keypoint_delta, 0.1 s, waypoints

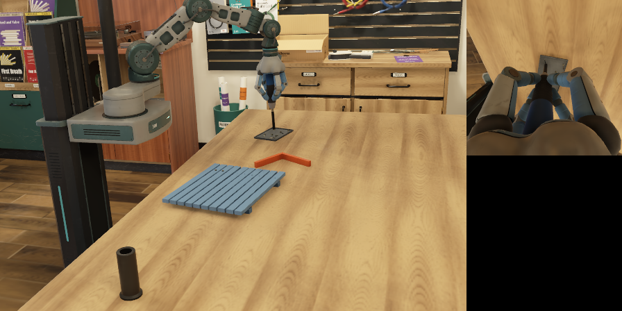R 126 497 2154, 0 100 0, 38 0 -93, 25, tips 0 -22 155, 20 0 155, 0 21 155, -22 0 155. Base. Camera 1400, -2 32 95, 100 5 0

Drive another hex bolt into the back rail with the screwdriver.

R495500502506500487493500513t499520490i471500482m494467479r535501477 B500500500
